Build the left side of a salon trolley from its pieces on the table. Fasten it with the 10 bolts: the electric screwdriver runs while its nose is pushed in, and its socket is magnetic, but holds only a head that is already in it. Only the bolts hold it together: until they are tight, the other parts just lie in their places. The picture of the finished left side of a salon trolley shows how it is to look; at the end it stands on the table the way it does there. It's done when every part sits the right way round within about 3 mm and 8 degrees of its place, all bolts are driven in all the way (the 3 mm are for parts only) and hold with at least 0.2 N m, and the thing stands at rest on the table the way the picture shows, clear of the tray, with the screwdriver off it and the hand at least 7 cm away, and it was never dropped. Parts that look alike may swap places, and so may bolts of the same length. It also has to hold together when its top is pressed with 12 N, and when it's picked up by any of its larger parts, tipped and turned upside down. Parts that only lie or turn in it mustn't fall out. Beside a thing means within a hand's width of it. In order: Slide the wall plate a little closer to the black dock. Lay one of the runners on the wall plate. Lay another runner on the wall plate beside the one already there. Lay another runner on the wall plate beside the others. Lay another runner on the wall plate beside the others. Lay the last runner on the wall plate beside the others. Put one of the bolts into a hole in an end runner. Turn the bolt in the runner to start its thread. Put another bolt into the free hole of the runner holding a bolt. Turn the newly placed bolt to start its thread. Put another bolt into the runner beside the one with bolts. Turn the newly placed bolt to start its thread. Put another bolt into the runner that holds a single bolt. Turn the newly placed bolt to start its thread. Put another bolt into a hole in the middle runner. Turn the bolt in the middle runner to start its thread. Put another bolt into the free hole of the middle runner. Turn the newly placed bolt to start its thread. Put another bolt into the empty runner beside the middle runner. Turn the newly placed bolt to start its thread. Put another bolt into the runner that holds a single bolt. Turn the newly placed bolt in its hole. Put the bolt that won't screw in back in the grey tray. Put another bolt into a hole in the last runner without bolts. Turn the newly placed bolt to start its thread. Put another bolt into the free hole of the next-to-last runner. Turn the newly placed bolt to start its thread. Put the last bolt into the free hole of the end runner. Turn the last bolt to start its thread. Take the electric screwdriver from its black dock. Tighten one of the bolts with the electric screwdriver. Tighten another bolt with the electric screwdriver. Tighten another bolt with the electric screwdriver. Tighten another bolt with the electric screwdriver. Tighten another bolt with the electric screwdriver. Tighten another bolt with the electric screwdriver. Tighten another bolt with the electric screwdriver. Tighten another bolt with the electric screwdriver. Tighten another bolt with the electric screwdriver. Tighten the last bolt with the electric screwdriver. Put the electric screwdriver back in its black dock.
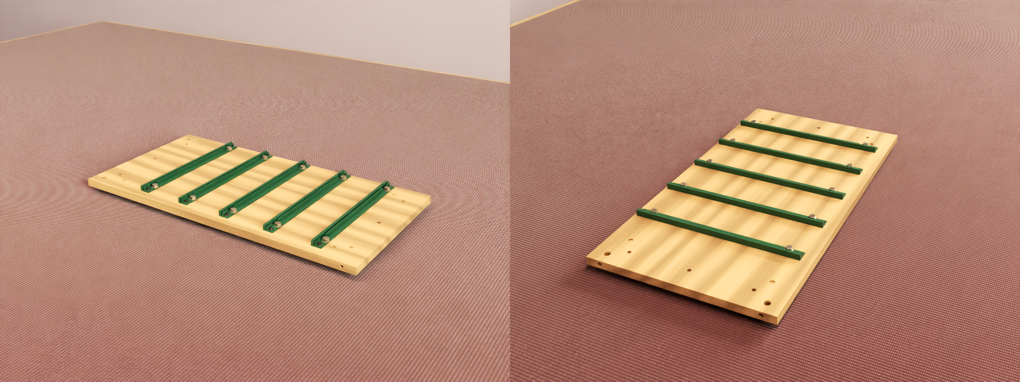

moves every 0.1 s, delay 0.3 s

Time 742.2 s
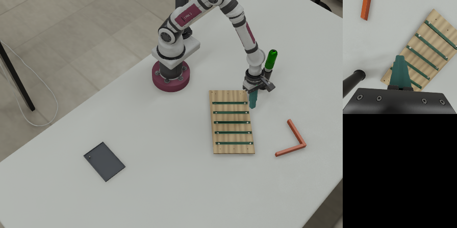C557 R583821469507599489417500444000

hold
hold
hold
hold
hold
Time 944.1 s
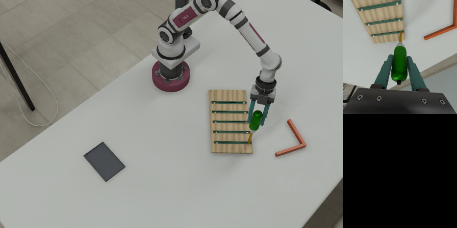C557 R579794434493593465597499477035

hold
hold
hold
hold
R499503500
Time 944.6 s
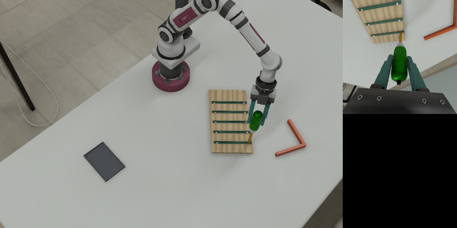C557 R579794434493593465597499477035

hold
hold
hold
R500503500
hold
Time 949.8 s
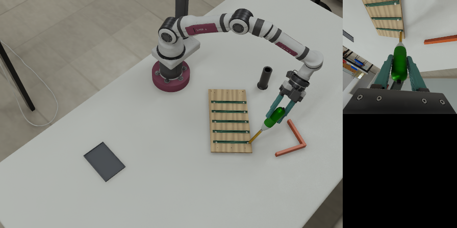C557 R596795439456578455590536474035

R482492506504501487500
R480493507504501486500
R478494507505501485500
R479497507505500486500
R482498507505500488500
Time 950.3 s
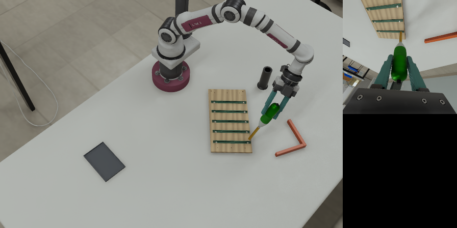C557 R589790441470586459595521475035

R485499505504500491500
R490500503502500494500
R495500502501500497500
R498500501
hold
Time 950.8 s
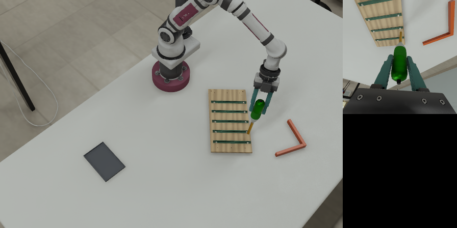C557 R580790444491594466597501476035

hold
hold
hold
hold
hold
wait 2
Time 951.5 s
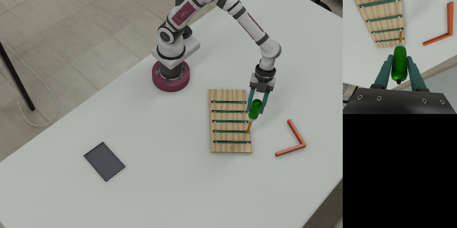C557 R579790444492594466597500476035

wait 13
R500499501
R500500503
R500502505
R500503505
R500502504
R500502502
R500502501
R500502500
R500502500
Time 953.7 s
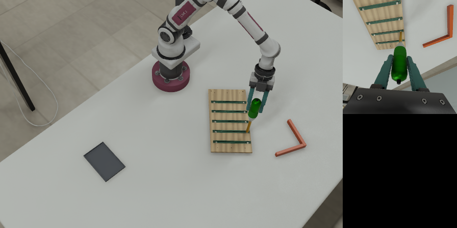C557 R579791447492594466597500476035

R500503500
R500504500
hold
R500503500
hold
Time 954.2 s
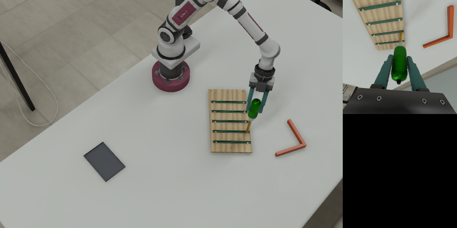C557 R579792447492594466597500476035

hold
hold
hold
hold
hold
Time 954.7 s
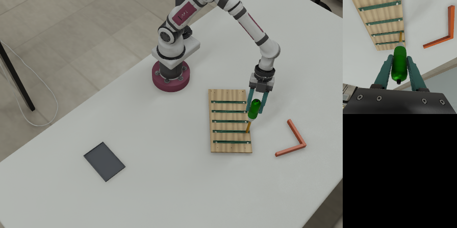C557 R579793447492594466597500476035

hold
hold
hold
hold
hold
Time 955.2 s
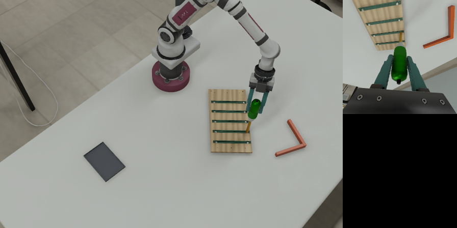C557 R579793447492594466597500476035

hold
hold
hold
hold
hold
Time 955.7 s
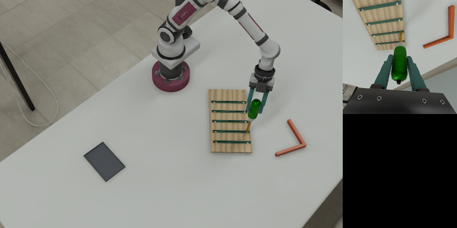C557 R579793447492594466597500476035

hold
hold
R500502500
R499502500
R499503500
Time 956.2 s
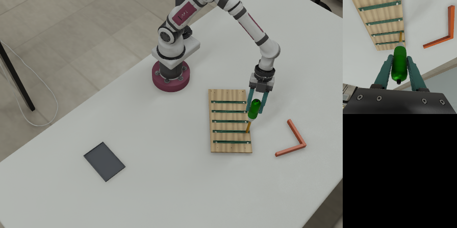C557 R579793447492594466597500476035

hold
hold
hold
hold
R500503500
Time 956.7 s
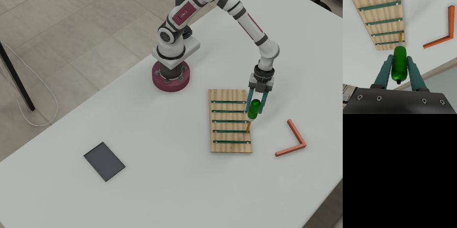C557 R579793447492594466597499476035

hold
hold
hold
hold
hold
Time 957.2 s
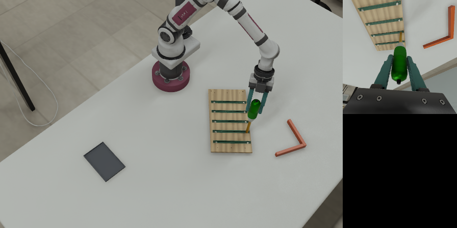C557 R579793447492594466597500476035

R499503500
hold
hold
R500502500500500500500
R500503500
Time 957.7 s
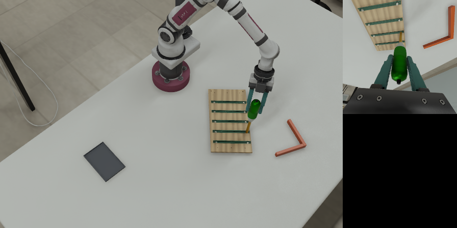C557 R579793447492594466597499476035

hold
hold
hold
hold
R500503500
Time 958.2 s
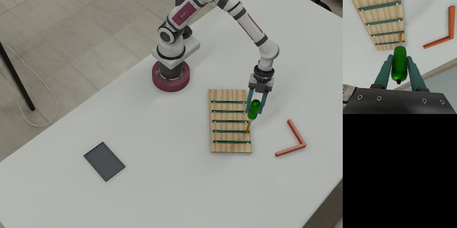C557 R579794447492594466597499477035

hold
hold
hold
hold
R499503500
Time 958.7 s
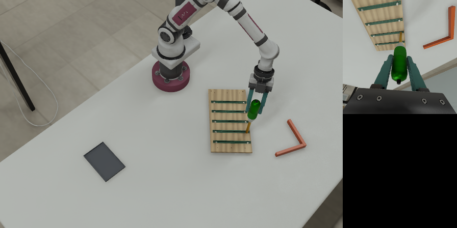C557 R579794447492594466597500477035

hold
hold
hold
hold
R500503500
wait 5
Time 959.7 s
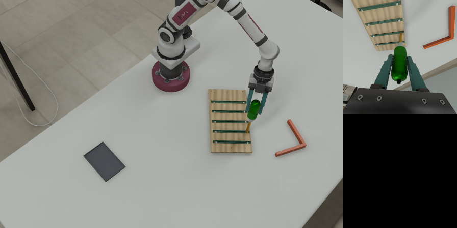C557 R579794447492594466597499477035

hold
hold
hold
hold
hold
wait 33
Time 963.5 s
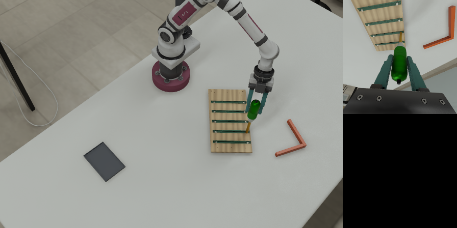C557 R579794447492594466597499477035

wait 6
R499502500
R499500500
R500499500
R500499500
R502500500500500501500
R505500501499500502500
R509500503498500505500
R513500504497500507500
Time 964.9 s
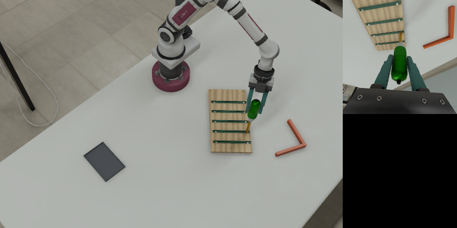C557 R579793447492594466597499476035

R515501504497500509500
R515501504497500509500
R515503504497499509500
R516503505497499509500
R516505504497499509500
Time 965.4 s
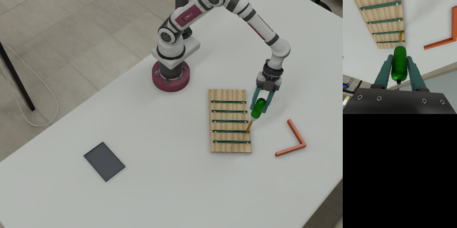C557 R584794448478590462596513476035

R499500500500500500500
hold
hold
hold
hold
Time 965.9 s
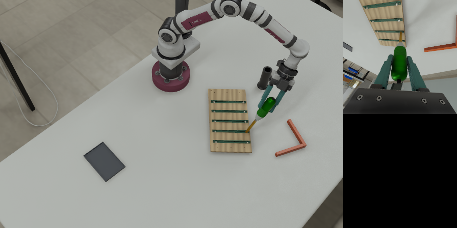C557 R588794449470586460594522476035

R500499500
hold
R504501501499500503500
R515505503497500511500
R522507505496500515500
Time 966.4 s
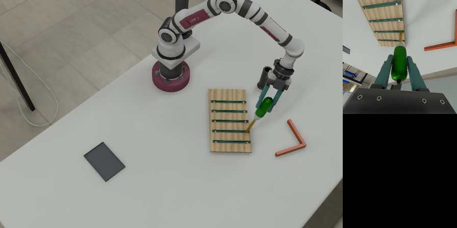C557 R588794449470586460594522475035

R516506504496500510500
hold
R502500500499499499500
R502498499
R504496499
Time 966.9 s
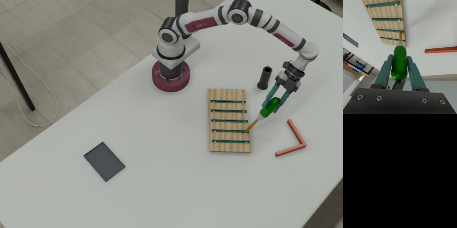C557 R594796451454578457589537473035

R504494500
R501494501
R499494501
R497492501500500498500
R494489502501500495500
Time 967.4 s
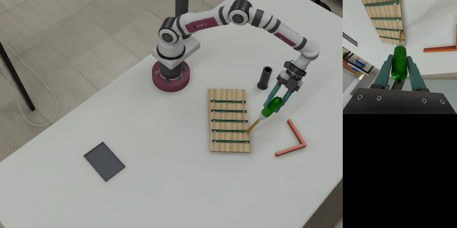C557 R595795451456578456590536474035

R489489504502501492500
R485491506503501490500
R481492507504501487500
R478493508505500485500
R477495508505500485500
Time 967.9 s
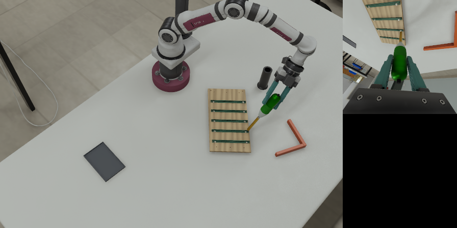C557 R592791452463583457593528474035

R479498507505500487500
R483499506504500489500
R488500504503500492500
R493501502501500496500
R496501501
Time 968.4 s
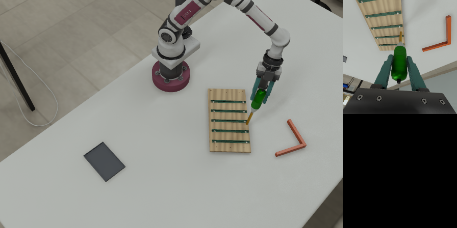C557 R581789456487593465597504476035

R498499500500500500500
R500498500
hold
hold
hold
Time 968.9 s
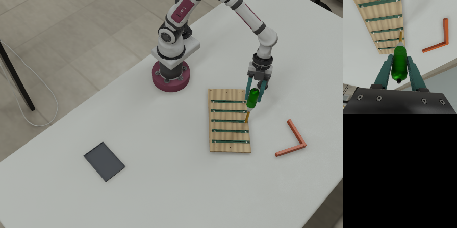C557 R578790457493594466597499476035

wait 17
R500499501
R499500503
R498501505
R499502505
R500503504
R500503502
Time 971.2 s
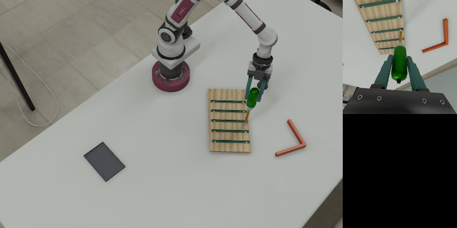C557 R578790458493594466597499476035

R500502501
R500502501
R500502500
R500502500
R500503500
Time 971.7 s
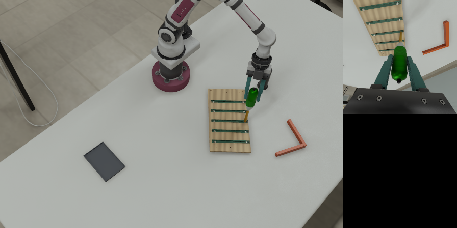C557 R578792459492594466597499476035

R500503500
R500503500
hold
hold
hold
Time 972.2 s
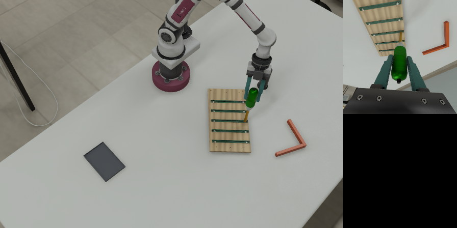C557 R578792459492594466597499476035

hold
hold
hold
hold
hold
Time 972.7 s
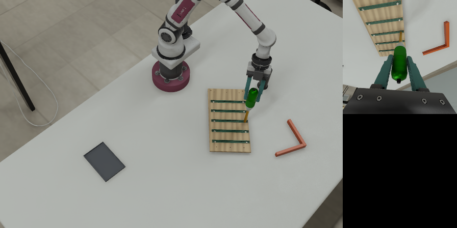C557 R578792459492594466597499476035

hold
hold
hold
hold
hold
hold
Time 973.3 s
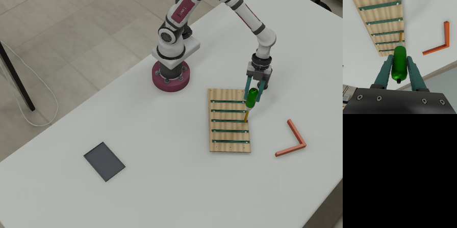C557 R578792459492594466597499476035

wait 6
R499502499
R499503499
hold
hold
hold
hold
hold
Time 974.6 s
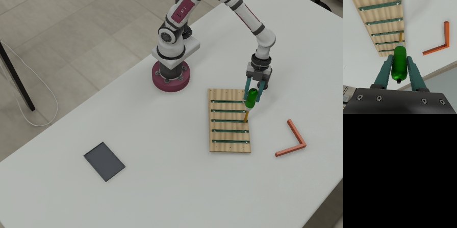C557 R578793459493594466597499476035

R500503500
hold
hold
hold
hold
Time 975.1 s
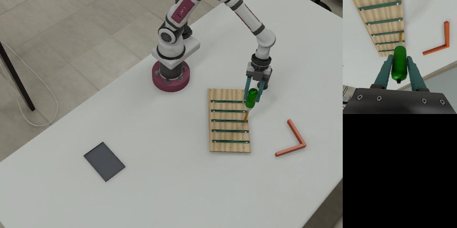C557 R578793459493594466597499476035

hold
hold
hold
R500503500
hold
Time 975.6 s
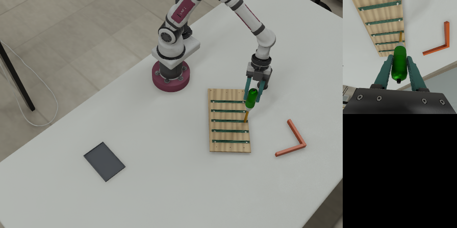C557 R578793459493594466597499476035

hold
hold
hold
hold
hold
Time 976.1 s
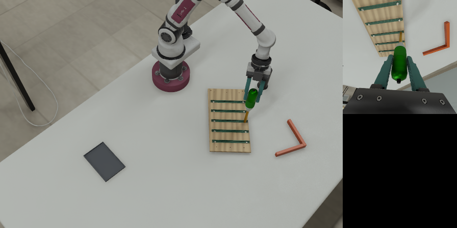C557 R578793459492594466597499476035

R499503499
hold
R499502500
hold
hold
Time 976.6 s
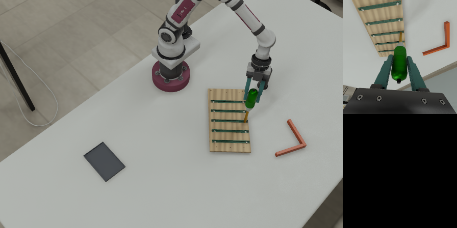C557 R578793459493594466597499477035

hold
R500503500
hold
hold
hold
hold
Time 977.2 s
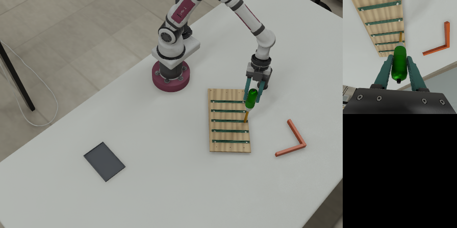C557 R578793459492594466597499476035

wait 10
R499501499
R499500499
R500499500
R500499500
R502499500500500501500
R505499500500500503500
R510500501500500506500
